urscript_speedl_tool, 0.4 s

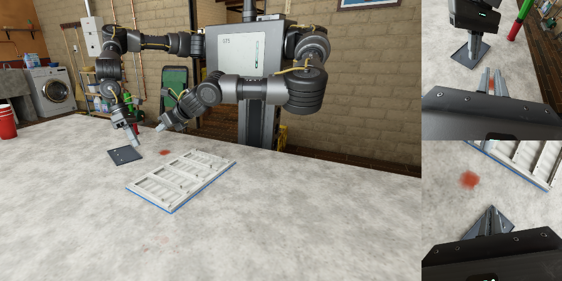R -291 331 762, 38 89 -26, 1 -28 -96, 2. L -190 275 766, -69 56 46, 56 0 83, 11. Base. Camera 388, -1 40 92, 100 3 0

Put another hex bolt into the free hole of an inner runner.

speedl(in_tool([0.052, -0.004, 0.003, -0.27, 0.16, -1.57]), a=5) # right
rq_move(255) # right
speedl(in_tool([0.000, 0.000, 0.001, 0.00, 0.00, 0.00]), a=5) # left
rq_move(229) # left
set_base([0.000, 0.000, 0.000])
